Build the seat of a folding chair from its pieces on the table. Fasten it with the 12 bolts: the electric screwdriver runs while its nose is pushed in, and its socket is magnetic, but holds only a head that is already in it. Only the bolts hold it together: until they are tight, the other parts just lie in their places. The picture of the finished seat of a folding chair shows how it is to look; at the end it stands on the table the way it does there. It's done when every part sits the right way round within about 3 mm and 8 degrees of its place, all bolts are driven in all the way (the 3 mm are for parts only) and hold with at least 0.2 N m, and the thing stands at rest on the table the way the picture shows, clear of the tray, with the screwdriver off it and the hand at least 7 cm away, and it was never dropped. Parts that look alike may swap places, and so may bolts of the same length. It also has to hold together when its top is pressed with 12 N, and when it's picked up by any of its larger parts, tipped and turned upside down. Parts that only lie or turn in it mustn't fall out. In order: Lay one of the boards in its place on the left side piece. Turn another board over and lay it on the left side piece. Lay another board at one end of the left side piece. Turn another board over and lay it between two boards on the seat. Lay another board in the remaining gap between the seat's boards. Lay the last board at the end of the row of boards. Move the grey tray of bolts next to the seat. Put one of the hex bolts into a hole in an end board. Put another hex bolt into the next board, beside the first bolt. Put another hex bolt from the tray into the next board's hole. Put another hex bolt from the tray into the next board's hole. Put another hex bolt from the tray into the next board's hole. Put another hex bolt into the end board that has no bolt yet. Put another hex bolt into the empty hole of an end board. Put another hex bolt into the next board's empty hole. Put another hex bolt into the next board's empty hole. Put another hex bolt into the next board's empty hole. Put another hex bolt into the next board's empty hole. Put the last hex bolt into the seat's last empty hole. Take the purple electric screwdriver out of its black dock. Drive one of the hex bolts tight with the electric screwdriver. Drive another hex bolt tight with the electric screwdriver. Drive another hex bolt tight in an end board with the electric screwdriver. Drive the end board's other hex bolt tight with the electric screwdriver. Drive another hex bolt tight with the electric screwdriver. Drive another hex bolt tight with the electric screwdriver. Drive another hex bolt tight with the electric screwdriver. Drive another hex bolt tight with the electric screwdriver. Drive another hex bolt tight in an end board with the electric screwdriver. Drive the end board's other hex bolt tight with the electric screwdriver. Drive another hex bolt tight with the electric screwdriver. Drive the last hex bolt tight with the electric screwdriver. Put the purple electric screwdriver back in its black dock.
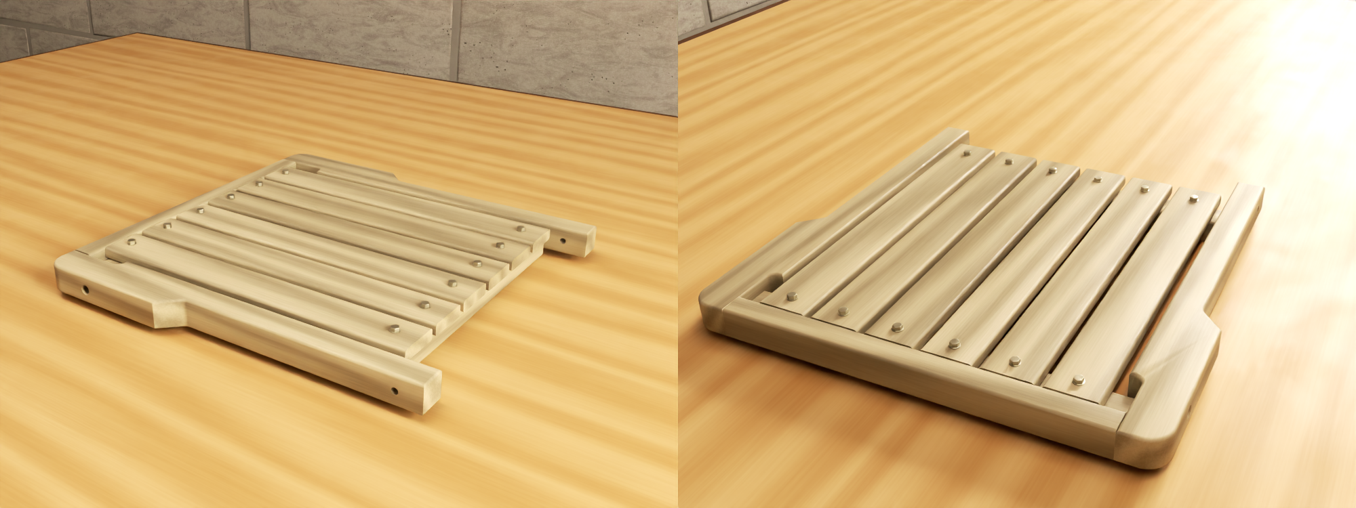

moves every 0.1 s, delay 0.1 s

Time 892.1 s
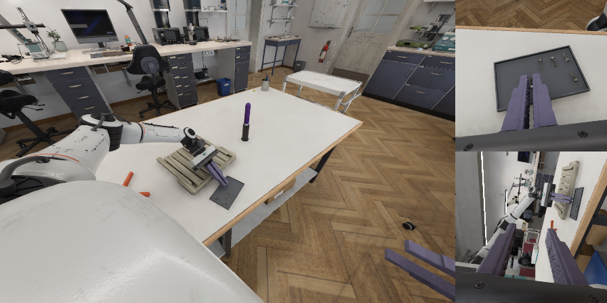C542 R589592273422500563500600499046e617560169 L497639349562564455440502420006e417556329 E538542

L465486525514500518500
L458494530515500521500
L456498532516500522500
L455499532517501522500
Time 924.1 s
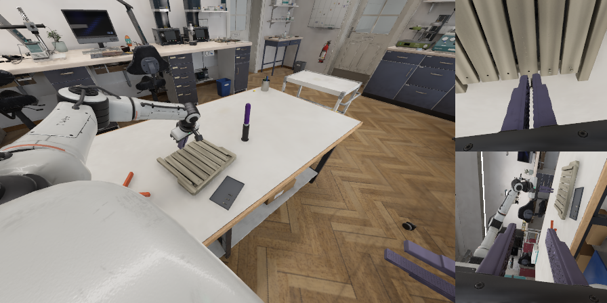C542 R589592273422501563500600499046e617559169 L437629402461587531439501421006e417541331 E538542

L496510504
L500509500
L501506500
L500504500
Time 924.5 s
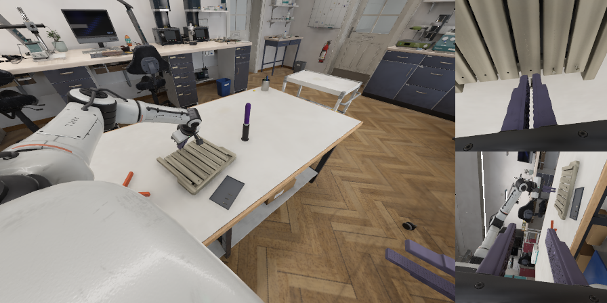C542 R589592273422500563500600499046e617560169 L436633404458585533439501421006e420543332 E538542

hold
hold
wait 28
L500503500
L500506500
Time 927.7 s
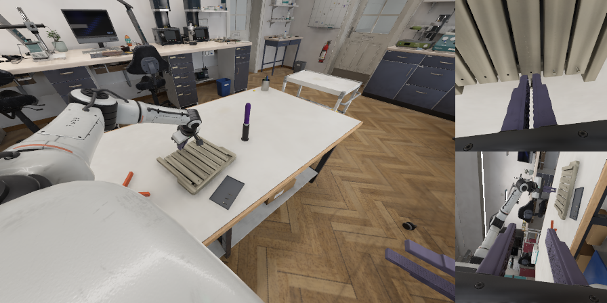C542 R589592273422500563500600499046e617560169 L436634404458585533439501421006e420543332 E538542

L500506500
L501505500
L501504500
hold
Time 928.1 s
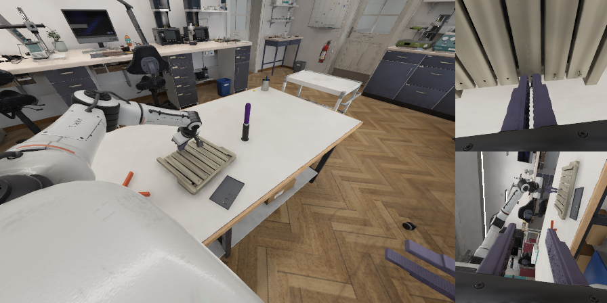C542 R589592273422500563500600499046e617560169 L436636404458585533439501421006e421544333 E538542

L500501500
L500501500
L500501500
L500501500
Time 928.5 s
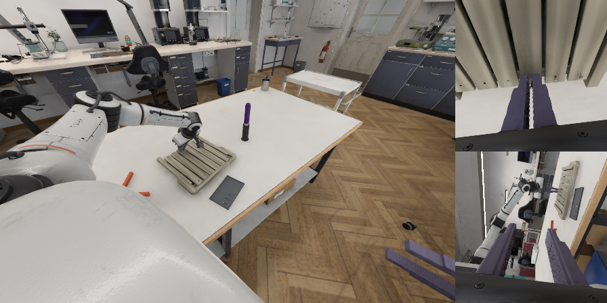C542 R589592273422500563500600499046e617560169 L436637404458585533439501421006e421545333 E538542

L500501500
L500501500
hold
hold
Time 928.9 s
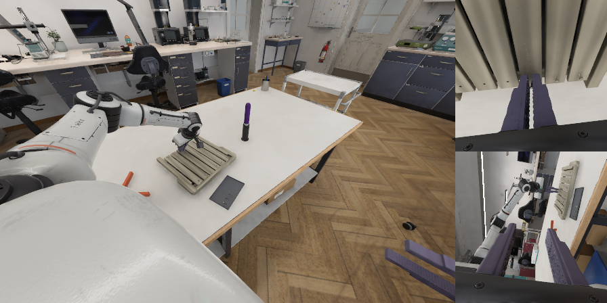C542 R589592273422500563500600499046e617560169 L436637404458585533439501421006e421545333 E538542

hold
hold
hold
hold
